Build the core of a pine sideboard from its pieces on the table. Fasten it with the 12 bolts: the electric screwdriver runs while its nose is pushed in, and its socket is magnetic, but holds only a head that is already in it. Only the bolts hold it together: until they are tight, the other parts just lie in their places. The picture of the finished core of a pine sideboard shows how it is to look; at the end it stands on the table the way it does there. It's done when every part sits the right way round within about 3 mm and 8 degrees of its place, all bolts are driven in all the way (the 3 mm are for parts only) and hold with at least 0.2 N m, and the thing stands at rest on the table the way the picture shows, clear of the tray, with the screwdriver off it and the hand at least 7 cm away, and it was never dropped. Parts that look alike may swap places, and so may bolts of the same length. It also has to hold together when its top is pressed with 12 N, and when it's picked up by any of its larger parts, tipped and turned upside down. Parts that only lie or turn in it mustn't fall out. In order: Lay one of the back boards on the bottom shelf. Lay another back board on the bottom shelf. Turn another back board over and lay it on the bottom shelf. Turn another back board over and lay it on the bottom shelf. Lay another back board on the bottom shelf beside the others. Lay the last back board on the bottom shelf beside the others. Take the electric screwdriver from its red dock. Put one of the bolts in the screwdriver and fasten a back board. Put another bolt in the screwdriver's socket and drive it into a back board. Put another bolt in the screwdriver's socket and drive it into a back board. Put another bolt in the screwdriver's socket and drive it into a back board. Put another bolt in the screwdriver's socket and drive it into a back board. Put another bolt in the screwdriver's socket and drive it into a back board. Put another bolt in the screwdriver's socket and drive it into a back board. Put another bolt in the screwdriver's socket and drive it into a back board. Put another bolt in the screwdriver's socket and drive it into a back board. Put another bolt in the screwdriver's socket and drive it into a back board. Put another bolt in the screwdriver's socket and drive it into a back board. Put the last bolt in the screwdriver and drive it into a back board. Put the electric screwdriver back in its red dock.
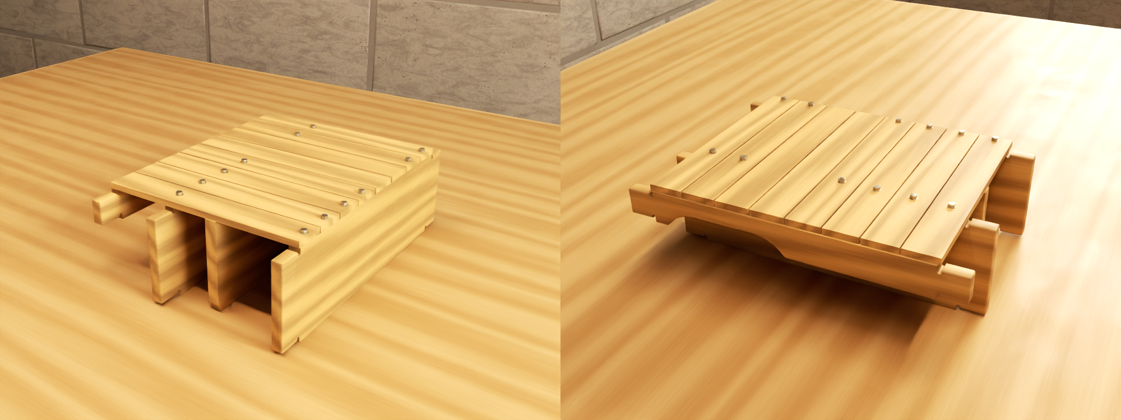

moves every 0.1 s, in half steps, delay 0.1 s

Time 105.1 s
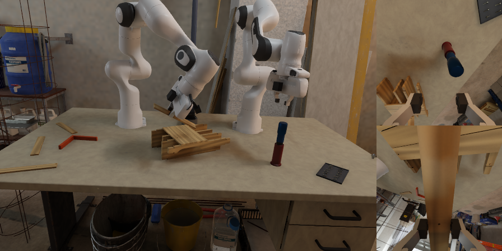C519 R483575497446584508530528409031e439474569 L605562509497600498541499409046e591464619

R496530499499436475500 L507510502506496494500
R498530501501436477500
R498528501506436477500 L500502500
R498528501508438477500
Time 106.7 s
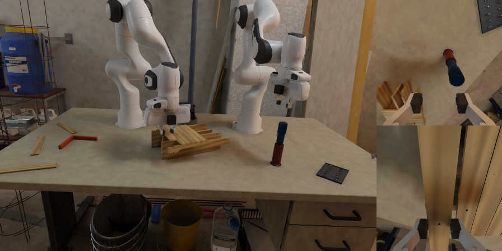C519 R481597498499600500589501545031e429471570 L606563509500600500542500409046e591464618

hold
hold
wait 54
R502504501
R510508505
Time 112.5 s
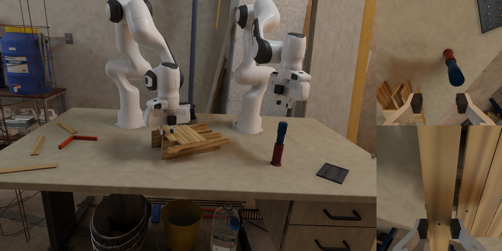C519 R481597498499600500589501545031e429471570 L606563509500600500542500409046e591464618

R513514509
R512518507499500498500
R507520504
R505516503
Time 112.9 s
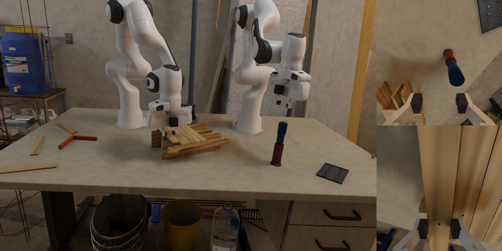C519 R484601500500600500589500545031e430472567 L606563509500600500542500409046e591464618

R502510501
R502506499
R502504499
hold
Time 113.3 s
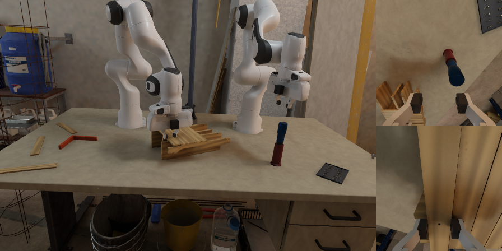C519 R484603500500600500589500545031e430473566 L606563509500600500542500409046e591464618

R501502502
hold
R500502500500498500515
R500500500500498500509
hold
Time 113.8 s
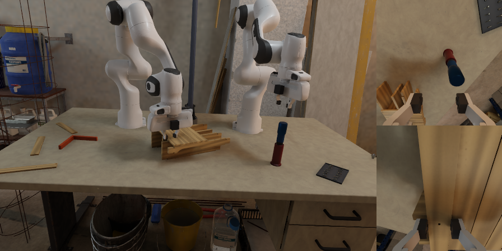C519 R484603500500600500589500546031e430473566 L606563509500600500542500409046e591464618

hold
hold
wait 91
R500490500
R498478499500502500500
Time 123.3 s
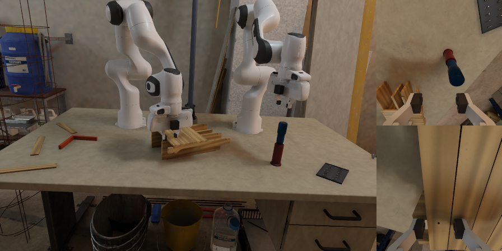C519 R484603500500600500589500546040e430473566 L606563509500600500542500409046e591464618

R481466493500506500500
R461462489500512500504
R432472481500522500500
R409492476500530500500
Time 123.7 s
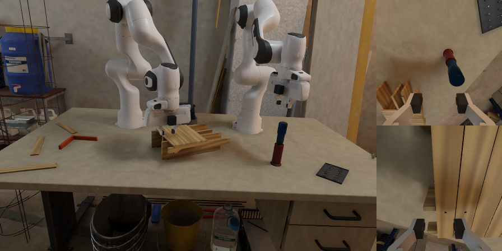C519 R479596498500600499592500539041e428469573 L606563509500600500542500409046e591464618

R394506470502534499500
R395512471500534500500
R395512471501534502500
R395512471501532502500
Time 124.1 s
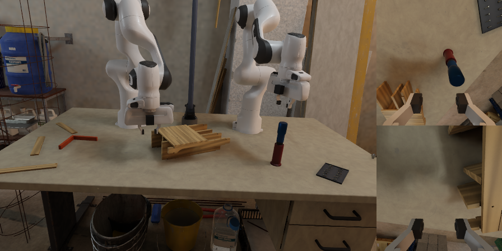C519 R457597492501600500599499515044e423469573 L606563509500600500542500409046e591464618

R395512471500532500500
R395512471500534500504
R395512471501534502500
R396514473501532502500
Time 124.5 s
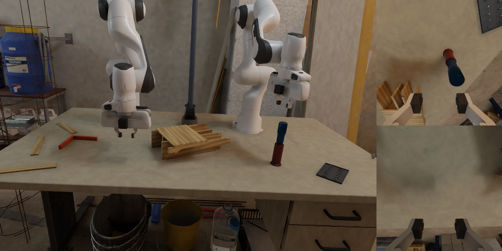C519 R434599486501600500600499490044e417470569 L606563509500600500542500409046e591464618

R396512473498532501500
R396512473498534501505
R397512471498534501505
R398514473500532500505e477518473
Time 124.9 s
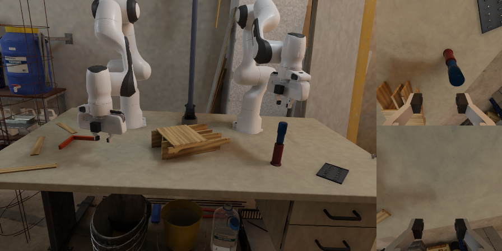C519 R411602480500600500594500466045e411473565 L606563509500600500542500409046e591464618

R395514471500534500500
R395514471501534502497
R393514472499534502500
R395514471498532501507
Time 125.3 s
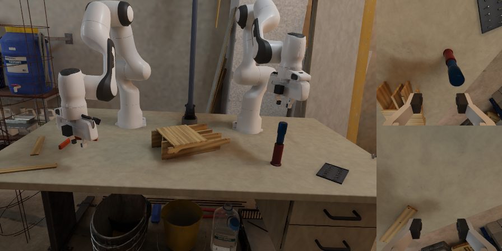C519 R389605474500600500582500443049e405478558 L606563509500600500542500409046e591464618

R395514471500532500500
R395514471500532500500
R397514471499532502500
R395516471499534502500
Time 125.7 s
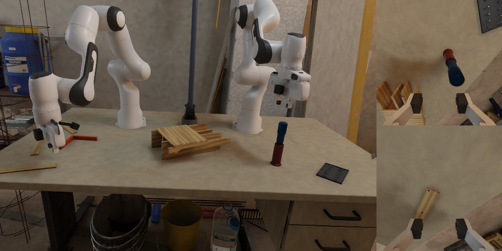C519 R366608467500600500566500425046e397485552 L606563509500600500542500409046e591464618

R399520470498534501500
R398524473498534501500
R411526475498530501500e472550469
R423526480498524501500
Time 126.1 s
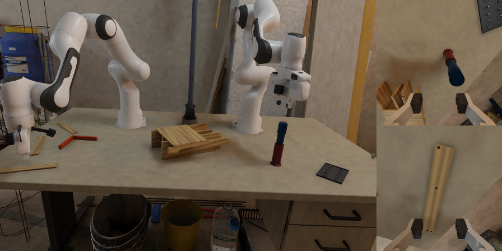C519 R344613461500600500545500411046e390495545 L606563509500600500542500409046e591464618

R451524484500516500500
R472520492501512502500
R494512494
R498504499
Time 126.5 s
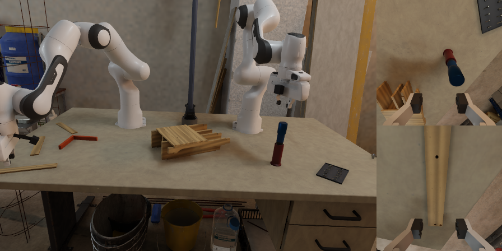C519 R335618459500600501534501406046e387502542 L606563509500600500542500409046e591464618

hold
hold
hold
hold
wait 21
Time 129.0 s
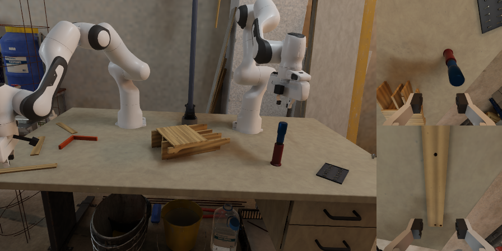C519 R334618459499600500534500406046e387501542 L606563509500600500542500409046e591464618

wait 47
R506506505
R514514510500502500500
R519528513500504500500
R516534512498504501500
R511532509
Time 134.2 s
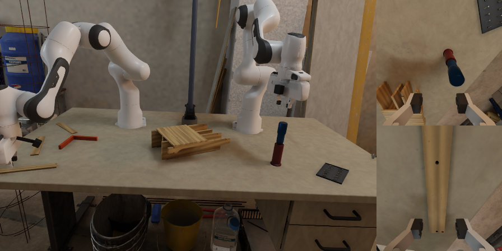C519 R337622461500600500532500405046e387502541 L606563509500600500542500409046e591464618

R503522503500502500500
R500514500
R501510502
R500504500
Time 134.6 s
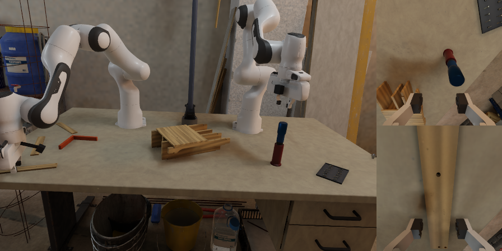C519 R338626462499600500531500405046e387504540 L606563509500600500542500409046e591464618

R500504500
hold
hold
R500500500500500500460
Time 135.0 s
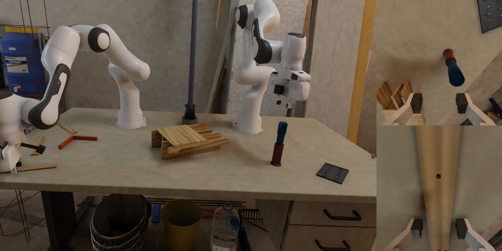C519 R338627462499600500531500405046e387504540 L606563509500600500542500409046e591464618

R500500500500500500460
R500500500500500500460
hold
hold
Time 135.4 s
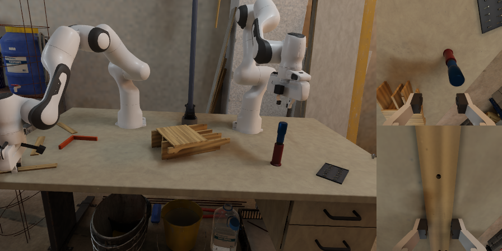C519 R338627462499600500531500405031e387504540 L606563509500600500542500409046e591464618

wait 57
R500494500 L495498497498500501500
R500484500 L490498495495502504500
R507462502501506502500 L479496492492506507500
R516440504502514506500 L464492490486512510504
R535424504504526513500 L449488484479516515500
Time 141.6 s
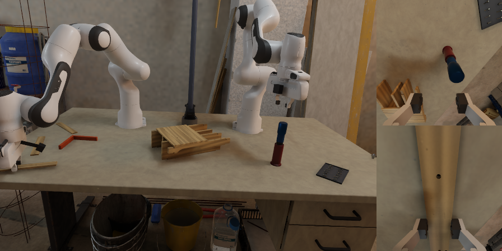C519 R339622462499600500528500404031e390499542 L603563508496600496540498408046e592464620

R555424510508538520500 L440490483477518520500
R573426513511544524500 L436490482475518522500
R579428518513546523500 L436490482476518524500
R583430519517546522500 L436490482478520525500
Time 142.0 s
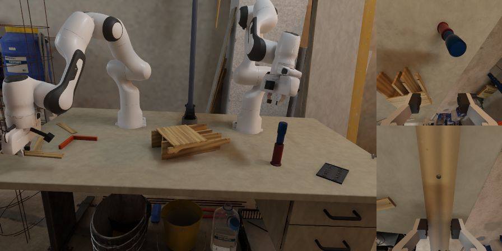C519 R351606464486599507499507400031e406487547 L590560504481596480528486405050e596465623

R589432519519546521500 L435490480478520525500
R591436518520546519500e560478519 L433490481478520525500
R591436518522548516500 L434490483479520527504
R594440519524548516500 L434490483482518529500
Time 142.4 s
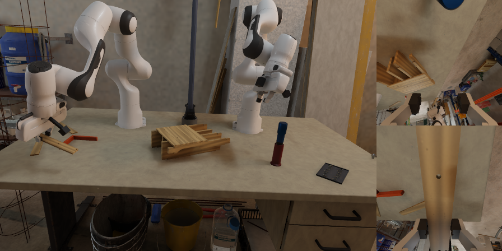C519 R370592469478594526463517409031e418482552 L576558500460587470517475405050e604464620

R594442519525546513500 L434488483482518529500
R596446521526546511500 L433488481483520528500e513496460
R596446521528548508500 L433488481484520530500
R599446522529548506500 L433490481485520532500
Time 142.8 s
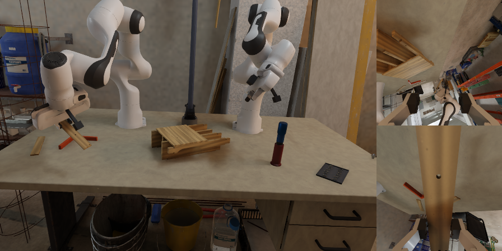C519 R390580473482586549432525431031e424482552 L561555496439572467510465407054e607464612

R598448520528548502500 L434488483487520531500
R600450520527548500500 L434488483488520531500
R602452519529548498500 L434488483489520533503
R605454520530548495500 L436488482489520533500
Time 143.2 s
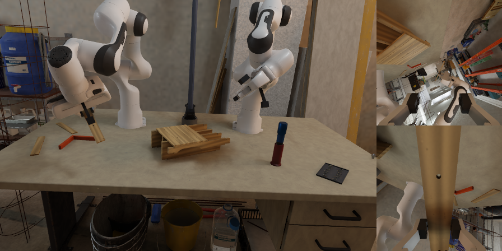C519 R411568478501575567412533465031e426484550 L547553492421553470505457410054e605463602

R606454518529548493500 L435488484491520532497
R606456518526548490500 L437490484492520534500
R604458518526548488500 L435490484494520535500
R603458517525548486500e503486516 L437492484496520535500
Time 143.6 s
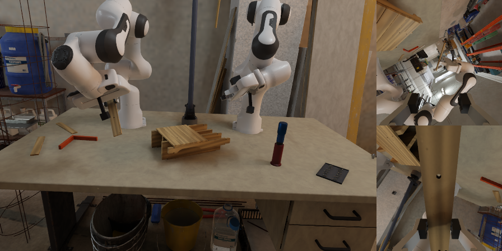C519 R434559482529560574408539504031e427484550 L533551488407531480503452412052e597464590

R603458515523550485500 L437492486496520535500
R603458515520550483500 L443496486497518532500
R605458516519550480500 L450500488498518528500
R607460515516548478500 L466506492498514521500
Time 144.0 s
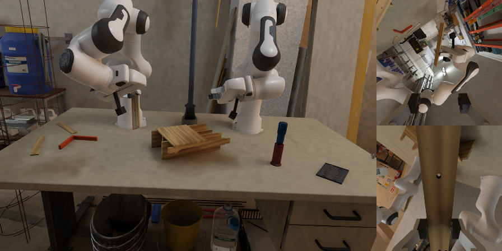C519 R456550485560543567421544542031e427478557 L520549485401508493502450413052e588468577

R602460513514550479500 L482510497501508516500
R602460513514550477500 L494508500501504510500
R605462514511550476500
R607464515509550476500
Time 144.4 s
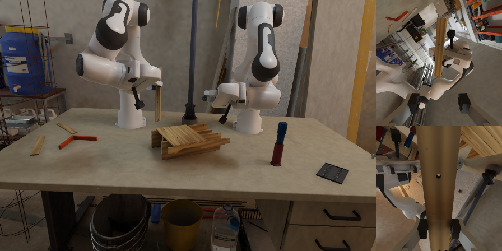C519 R478542489586524545449548571031e425470570 L516551484400498498502450414052e584470572

R605466516508550477500 L500500500
R596472514506548477500
R588480513502542480500
R566492511502532485500
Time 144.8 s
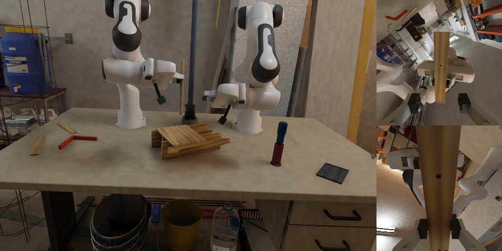C519 R500535492599506514485550585031e424466583 L516551484400498498502450414052e584470572

R540504509501522489500
R518508503501512496500
hold
R502500499500502500500
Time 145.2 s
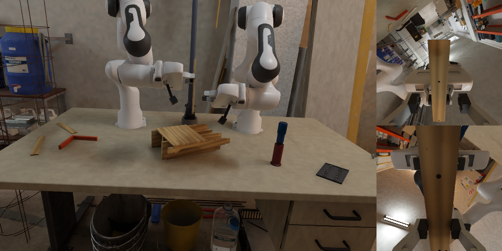C519 R507536493600500501499550587031e425465585 L516551484400498498502450413052e584470572

hold
hold
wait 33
L500500500500500500494
L492498500
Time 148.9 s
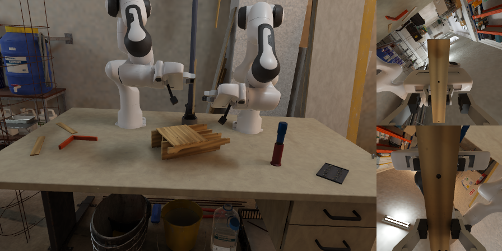C519 R508536493600500500500550587031e425465585 L516551484400498498502450413052e584470572

L482494503
L472492504
L468494504
L471498502
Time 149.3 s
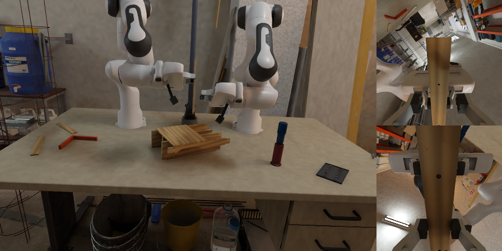C519 R507536493600500500500550587031e425465585 L512550485400498498502450414046e583470573

L480498502
L487500500
L492500500
L496500499
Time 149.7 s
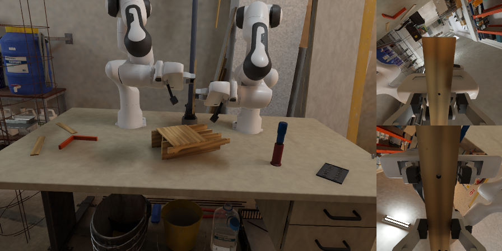C519 R507536493600500500500550587031e425465585 L508550485400498498502450413046e582470573

hold
hold
L500500500500500500460
L500500500500500500460
L500500500500500500460
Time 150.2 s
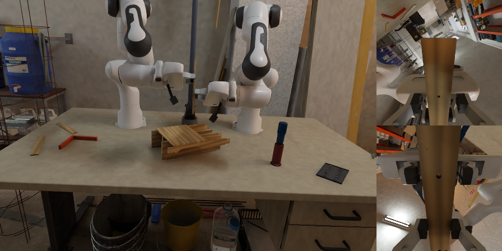C519 R507536493600500500500550587031e425465585 L507549485400498498502450413046e582470573

L500500500500500500461
hold
hold
hold
hold
hold
hold
hold
L500500500
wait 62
R500500500500500500516
hold
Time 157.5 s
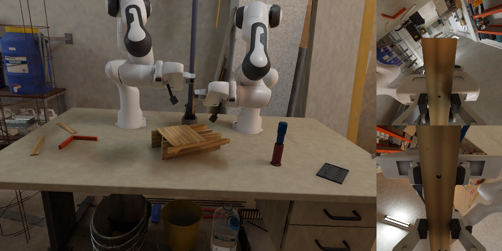C519 R508536493600500500500550587031e425465585 L507550485400498498502450413031e582470573

hold
hold
hold
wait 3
R494500500
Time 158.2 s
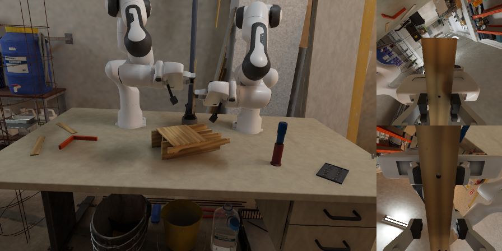C519 R507536493600500500500550587047e425465585 L507550485400498498502450413031e582470573

R485500498
R466500498 L506500500
R444500500 L517500501
R421504501499496504500 L528502504499502496500
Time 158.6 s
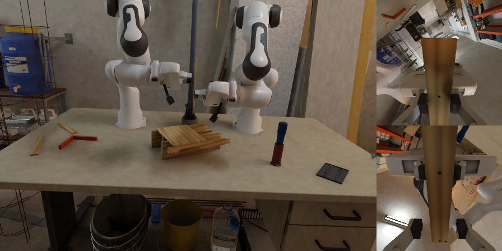C519 R500536493600500500500550587047e422465586 L509550485400498498502450414031e583470573

R406512501500488513500 L536506508500506487500
R399518504500480519500 L534514517500508479500
R395524505499476523500 L525522528499510469500
R394528507497476526500 L513528536498514465500
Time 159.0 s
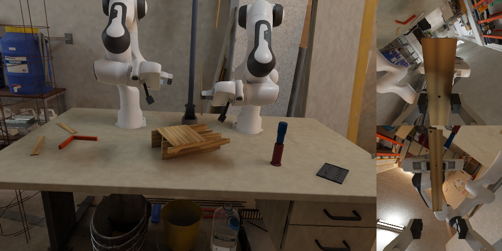C519 R479539494599512511484550585047e418465586 L516553489401512503491450414031e587468577

R393530512496476526500 L505532538497514463500
R393530514495476525500 L503534539497514461500
R394532516495476525500 L503534537495514462500
R394534516493476525500 L505536536495514462500
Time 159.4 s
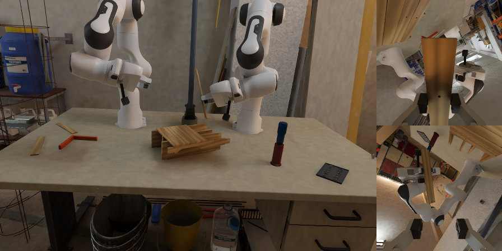C519 R457546497591531526461548579047e416465584 L517560497409539513469453417031e589466582

R394534516492476523500 L503538537493514462500
R394538516492474523500 L504536534491514463500
R396540517491474524500 L506538534491514463500
R397540519489476524500 L506538534491514463500
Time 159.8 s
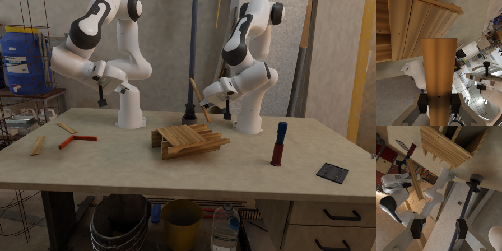C519 R434553500579548539441545567047e414467579 L519568504424562519449460424031e589465586

R397540519489476524500 L506538532491514463500
R398542521488476522500 L507542531489512464500
R400542520488476522500 L507542529488512466500
R398542523486476521500 L506540527488514466500
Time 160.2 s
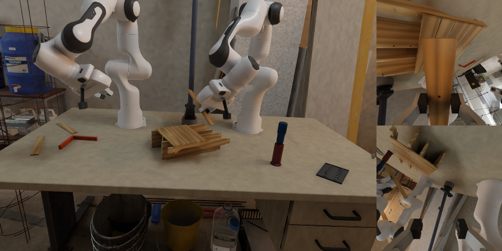C519 R412562504563563545424539552047e412467577 L520576511445581519433470432031e588465588

R400542522484476522500 L506542525485514465500
R400544522484476522500 L506544525485514465500
R401546520483476520500 L508544525484514467500
R400548520483478520500e497502497 L509544522484514467500
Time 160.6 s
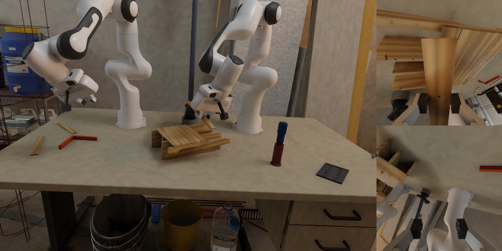C519 R391571509546576546412533533047e410468577 L522585516469594514420482443031e586465588

R401548524481478520500 L508546520482512468500
R403548525481476518500 L509544514482512470500
R403548525478476517500 L507538510484512474500
R405550525478476517500 L504530507487510479500
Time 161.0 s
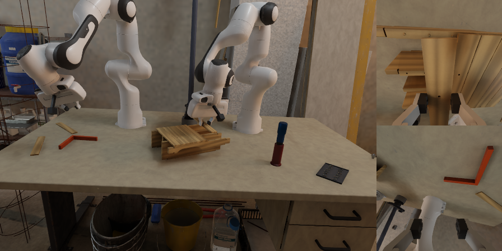C519 R370581514528587541404525513047e409468577 L524594519492600504412495452031e581466586

R406552527477478515500 L502522506491506486500
R408554528477478513500 L503514503496502493500
R408556528477478513500
R410558526477478513500
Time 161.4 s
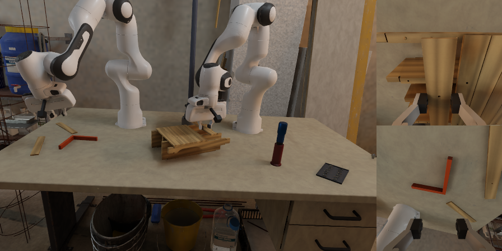C519 R350592520515595529402517493047e406469574 L524598520499600500411499455031e579467585

R411560525476478511500 L500500500500500500500
R414562526474478512500e479524458
R417566530474478510500
R423566528476478510500
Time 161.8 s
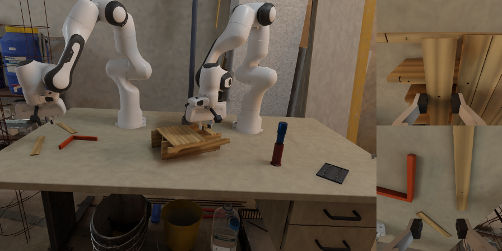C519 R332605525505599514404508475047e401474566 L524598520499600500411499455031e579467585

R434562524479482506500
R453552518483486505500
R472538511487490504500
R487524504
